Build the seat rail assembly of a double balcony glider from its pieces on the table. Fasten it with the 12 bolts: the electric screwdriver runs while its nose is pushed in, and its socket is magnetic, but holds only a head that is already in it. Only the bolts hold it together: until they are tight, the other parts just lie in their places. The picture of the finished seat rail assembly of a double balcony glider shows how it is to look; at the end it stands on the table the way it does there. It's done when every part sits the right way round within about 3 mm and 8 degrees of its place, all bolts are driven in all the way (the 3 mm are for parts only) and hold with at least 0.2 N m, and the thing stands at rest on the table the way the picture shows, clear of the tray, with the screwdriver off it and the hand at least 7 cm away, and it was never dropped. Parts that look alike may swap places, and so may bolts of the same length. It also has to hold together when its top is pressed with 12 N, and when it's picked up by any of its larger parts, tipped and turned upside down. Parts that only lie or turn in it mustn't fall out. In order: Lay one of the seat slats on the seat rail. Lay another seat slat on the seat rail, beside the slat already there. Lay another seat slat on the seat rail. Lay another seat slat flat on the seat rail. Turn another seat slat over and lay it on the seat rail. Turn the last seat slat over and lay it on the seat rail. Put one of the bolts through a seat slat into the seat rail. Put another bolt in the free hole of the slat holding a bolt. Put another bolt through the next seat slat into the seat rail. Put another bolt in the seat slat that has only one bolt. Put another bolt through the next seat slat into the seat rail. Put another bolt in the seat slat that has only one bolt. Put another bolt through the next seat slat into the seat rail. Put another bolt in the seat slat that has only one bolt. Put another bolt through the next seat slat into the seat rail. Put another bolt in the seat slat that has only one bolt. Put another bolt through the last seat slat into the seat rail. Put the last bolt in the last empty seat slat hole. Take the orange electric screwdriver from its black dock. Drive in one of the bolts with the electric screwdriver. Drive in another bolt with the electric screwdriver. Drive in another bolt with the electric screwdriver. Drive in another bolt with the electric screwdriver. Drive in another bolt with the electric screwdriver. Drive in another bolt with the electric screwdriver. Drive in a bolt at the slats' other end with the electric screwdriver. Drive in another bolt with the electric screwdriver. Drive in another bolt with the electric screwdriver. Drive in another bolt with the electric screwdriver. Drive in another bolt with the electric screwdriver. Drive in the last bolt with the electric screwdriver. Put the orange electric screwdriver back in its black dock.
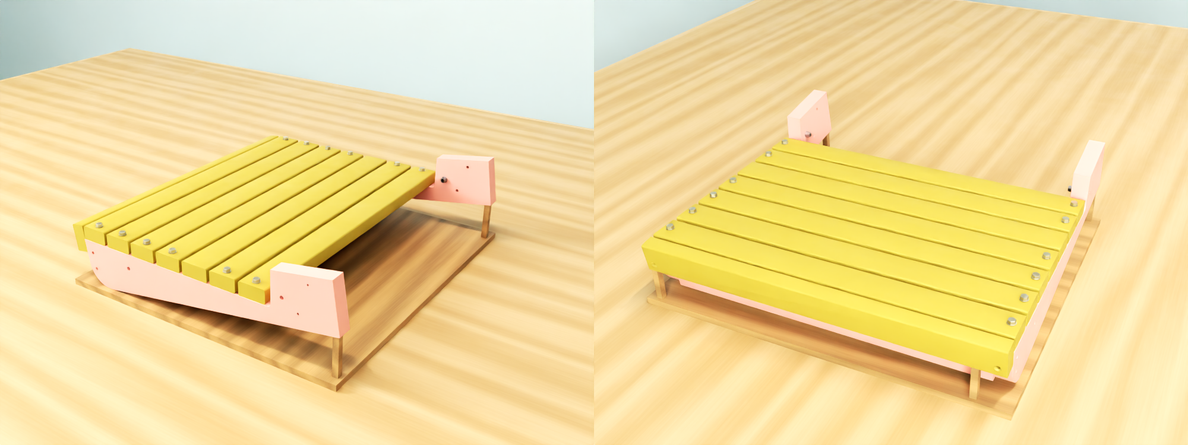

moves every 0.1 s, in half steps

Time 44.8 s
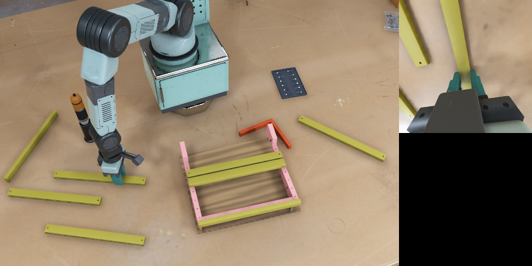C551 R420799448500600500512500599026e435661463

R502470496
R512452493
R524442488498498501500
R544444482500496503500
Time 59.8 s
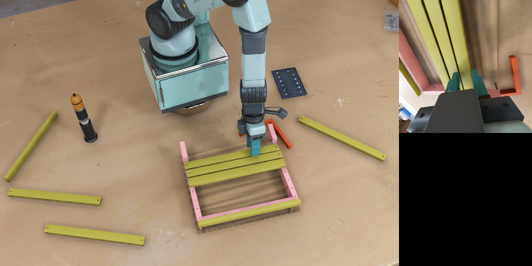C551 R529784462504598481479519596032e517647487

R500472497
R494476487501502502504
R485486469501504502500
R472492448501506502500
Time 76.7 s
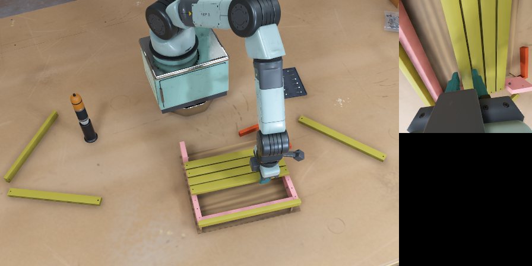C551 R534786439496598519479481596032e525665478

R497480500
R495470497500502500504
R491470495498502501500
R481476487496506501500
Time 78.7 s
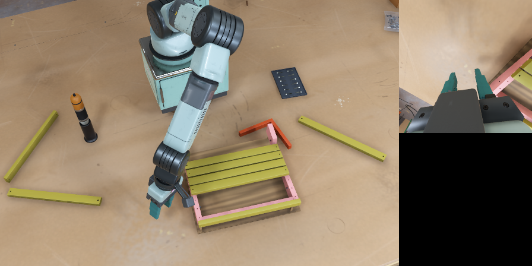C551 R455778407476596489559523577046e502664462

R393502500489530512500
R392504504489530512500
R393504508489528512500
R392502514490528513504
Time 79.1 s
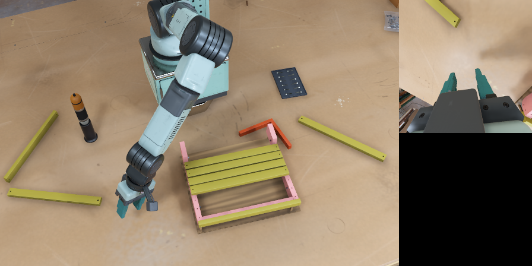C551 R432779408465593488572534561050e495668458

R396502518490528513500
R397502523490528513500
R394502528490528513500
R395502532490528513500
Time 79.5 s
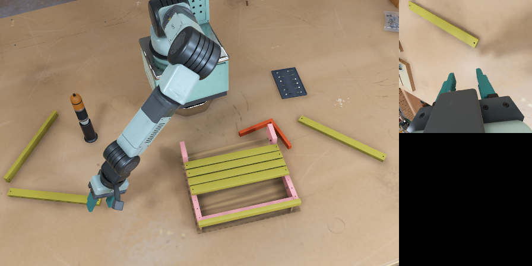C551 R409779413454588490579545542050e488673453

R394502541493528514500
R400502546493528514500
R400502549494528515500
R404502550494526515500
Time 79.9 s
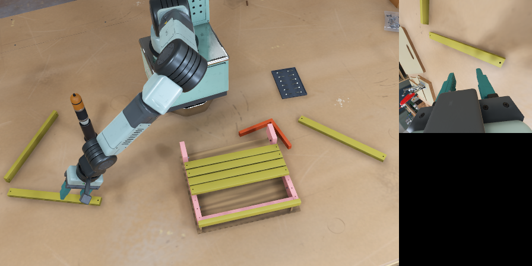C551 R388780423444583497580555523050e479678450

R404502553494526515500
R405502558493528514500
R406504559494526515500
R410508561496526514500
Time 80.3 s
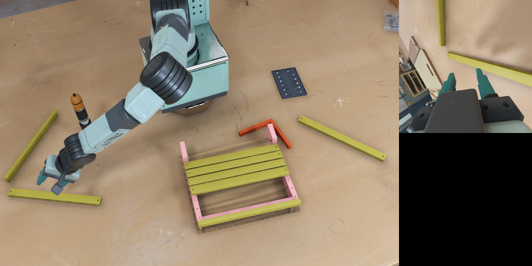C551 R368781435436577505577564505050e470686447

R414510568496526514500
R416510574497526515500
R423510576497524515500
R431512577497524515500
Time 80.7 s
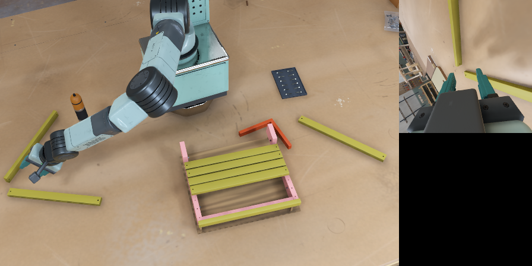C551 R350783450430570515569571489050e460696445

R440514572497522513500
R451518563499520511500
R459520551500516510500
R472522539501510507500
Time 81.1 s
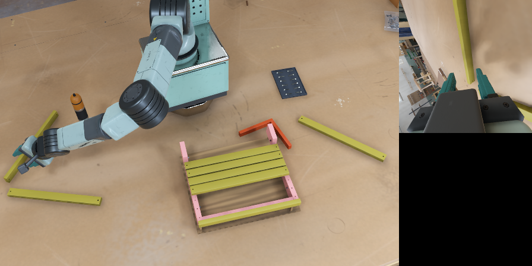C551 R340787463428565525562576480050e454707445

R480518527498506504500
R490512516500504503500
hold
R501502502500500500500
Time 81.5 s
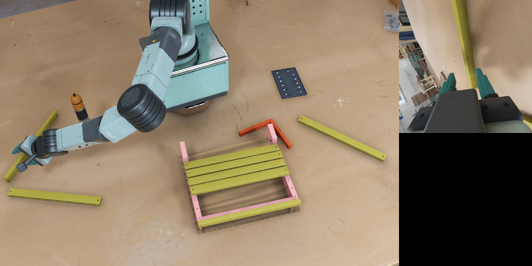C551 R338789466427564526560577478050e451711446

R500500500
hold
hold
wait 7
R500500503499500496500
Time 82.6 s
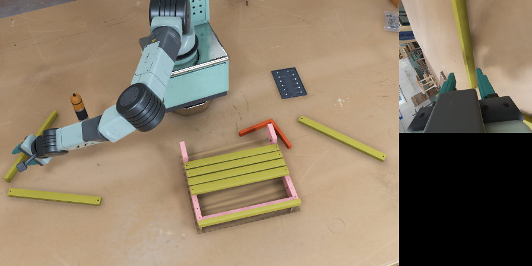C551 R338789466428564526560577478050e451710446

R498502507497500490500
R497502513493500482500
R496504517490500475500
R495502522487500469500
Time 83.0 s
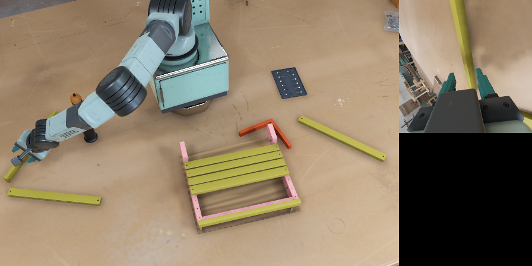C551 R337790469438575522570566474050e440698449

R493502524488500466500
R495502525488500463500
R496504524485500463500
R496502524485500463500
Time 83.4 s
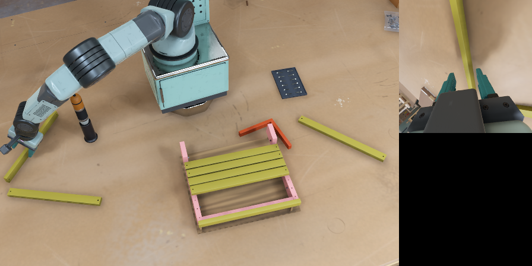C551 R336790474460590514585543469050e422683460

R495500522485500463500
R496500524487500462500
R496500524486502465500
R497498521489500470500
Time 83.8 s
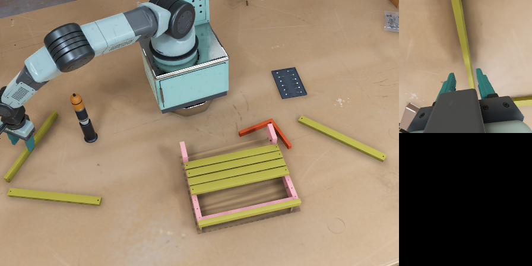C551 R335790479485599505592516465050e408680471

R497500518490500475500
R499504514493500479500
R499508511494500484500
R499520506497500490500
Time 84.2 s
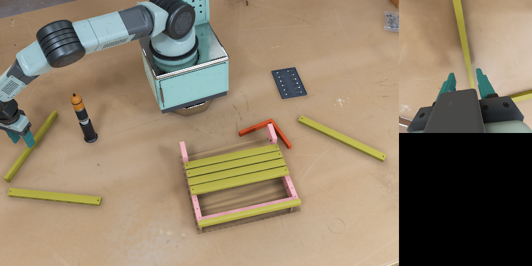C551 R335791482499600500594501465050e400682478

R498530504
R496526501
R488514505
R484506506
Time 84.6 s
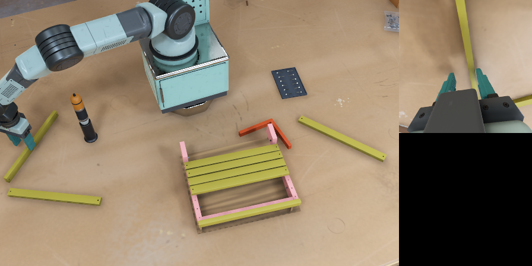C551 R333796483500600500594500465050e398686479

R482502507
R482500507
R484500506
R490502503
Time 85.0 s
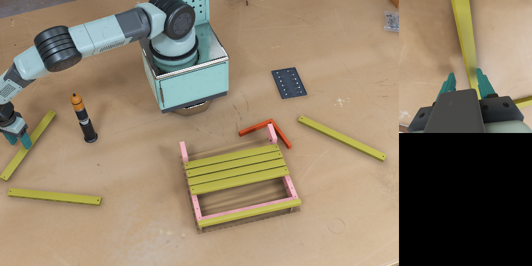C551 R330796484500600500594500465050e396689481

hold
hold
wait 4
R500498500
R500486500
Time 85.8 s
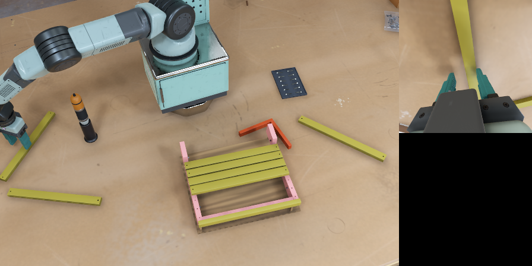C551 R330796484500600500594500465050e395689481

R498472501500500500497
R499464498500500500507
R499466493500500500489
R498474473
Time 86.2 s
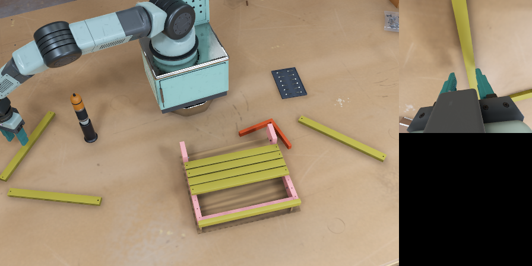C551 R329790483500600500594500465047e397685481

R495482453
R498496444
R500508446
R498514463
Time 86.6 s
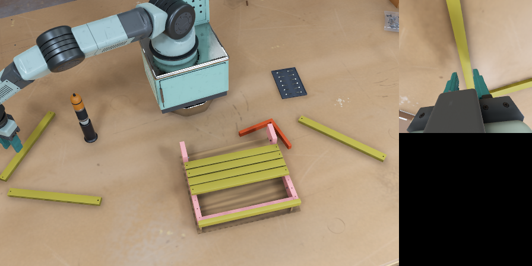C551 R329788473500600500594500465036e399687477

R496516480
R496510493
hold
hold
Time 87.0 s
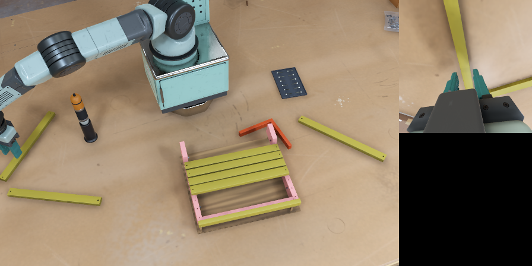C551 R328790470500600500594500465036e398690477

hold
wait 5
R500506500
R500518500
R500530500
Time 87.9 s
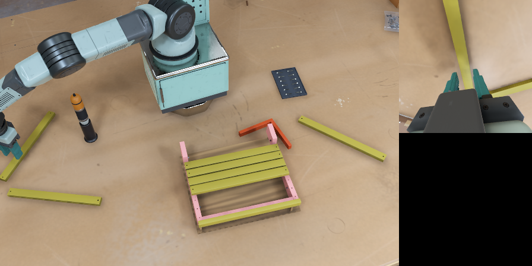C551 R328793470500600500594500465036e398691477

R498536501
R498534501
R500526500
R500516500
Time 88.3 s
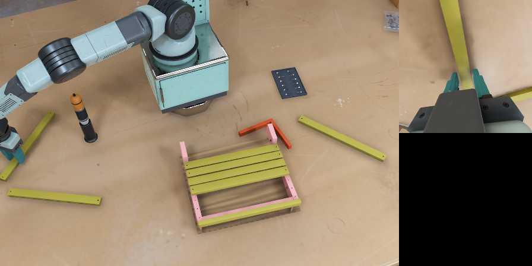C551 R328799470500600500594500465036e397696477

hold
R499500498500500500464
hold
hold
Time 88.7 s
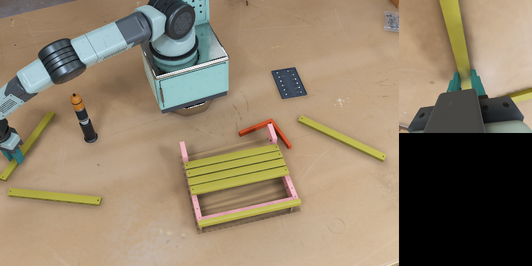C551 R328799470500600500594500465026e397697478

hold
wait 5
Re492490512
hold
hold
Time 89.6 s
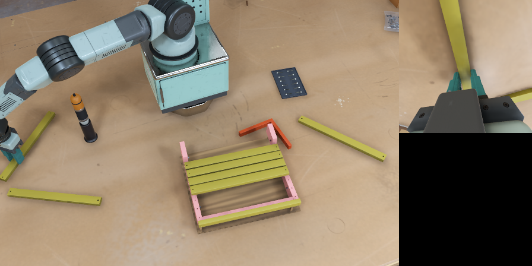C551 R328799470500600500594500465026e396696479

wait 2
R501498502
R498484501
R500468497
R511456485500496500500
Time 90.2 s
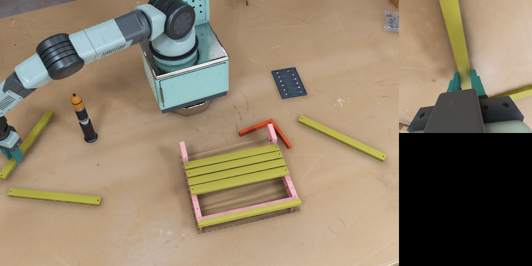C551 R328796470500600500594500465026e396693479

R525454467502490499500
R540462444502484499500
R551472424500480497500
R561478414500476497500
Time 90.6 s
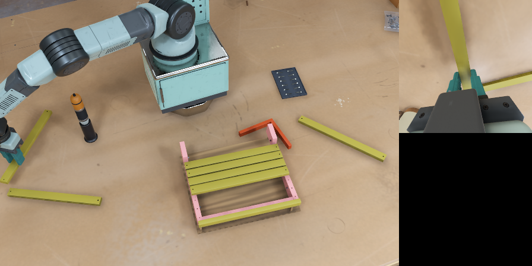C551 R336788459500600500597500475026e403686473

R566480417502476496500
R573480419502474496500
R574486426500474497500
R578488428500474497500
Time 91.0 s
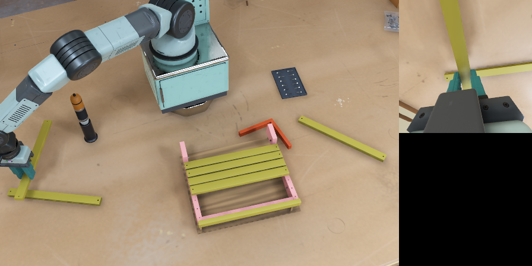C551 R351785442502600501600498494026e414681466

R578490431502474499500
R580490434503474497500
R582490435502474496500
R584496439500474497500
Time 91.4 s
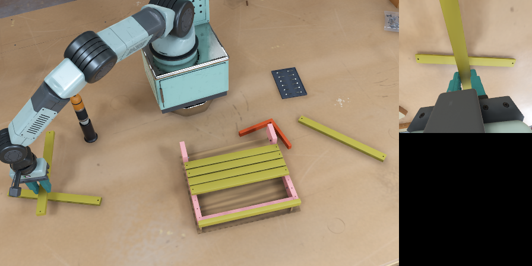C551 R368783428504600502599496513026e425678460

R587500442500474497500
R591498443500474497500
R593494447503474497500
R597490451503474497500
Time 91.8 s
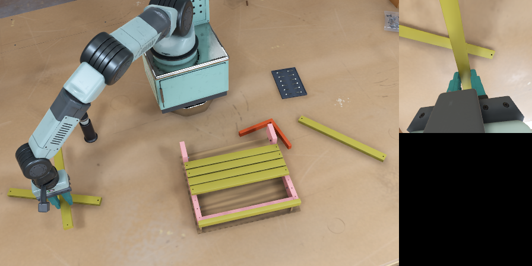C551 R388782416505600504594494532026e436676455

R601488456502474499500
R599490460500474497500
R603492459502472496500
R603494465503472497500
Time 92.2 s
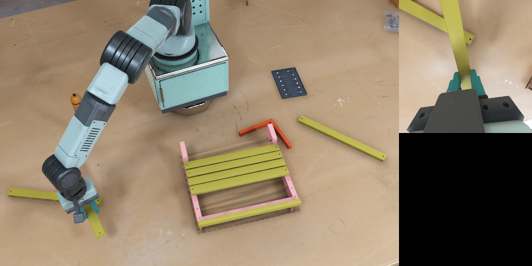C551 R409780407506600506586492550026e449673452

R604494469502474499500
R605494476502474499500
R601496484502472499500
R605496492503472497500
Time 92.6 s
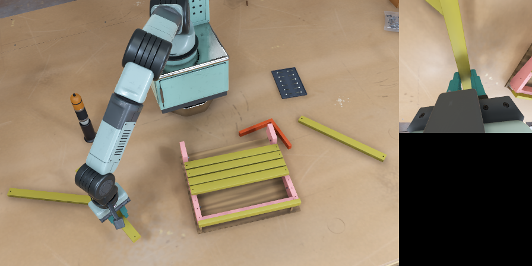C551 R431779402505600508574491567026e462671452

R607494495503472497500
R608496499503472497500
R604498500502472499500
R606500503502472499500
